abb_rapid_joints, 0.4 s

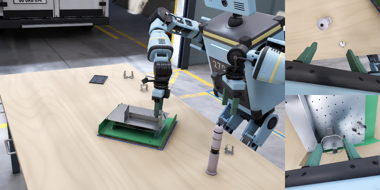R joints 134 1 -131 89 -64 53 117, 487 -6 880, 1 0 -100, -71 -70 -1, 55. L joints 126 73 -89 127 101 -99 35, 378 331 1033, -1 0 -100, -34 -94 0, 79. Torso joints 429. Base. Camera 1233 1178 1546, -45 -81 -39, -89 46 6
T_ROB_R: MoveAbsJ [134.3,1.4,-130.5,88.7,-63.8,53.0,116.7], vmax, fine, tool0;
T_ROB_R: g_MoveTo 55.2;
T_ROB_L: MoveAbsJ [126.4,72.9,-88.6,126.7,101.2,-98.5,34.7], vmax, fine, tool0;
T_ROB_L: g_MoveTo 78.7;
Set_torso [429.3];
Set_base [0.0,0.0,0.0];

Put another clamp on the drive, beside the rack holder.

T_ROB_R: MoveAbsJ [134.3,1.4,-130.6,88.7,-63.9,52.9,116.8], vmax, fine, tool0;
T_ROB_R: g_MoveTo 70.2;
Set_base [-0.2,-0.2,0.0];
